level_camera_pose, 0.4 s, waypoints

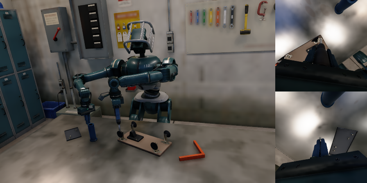R -401 609 1232, -5 100 -4, -66 -6 -75, 2. L -169 511 1087, -2 100 0, -17 0 99, 36. Base. Camera 677, -3 32 95, 100 10 0
R400652558495600496434494425002 L458628522498600500483500599036 B500500500

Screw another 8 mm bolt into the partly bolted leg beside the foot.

R424649555510598484427497432000 L458629522498600499483501599000
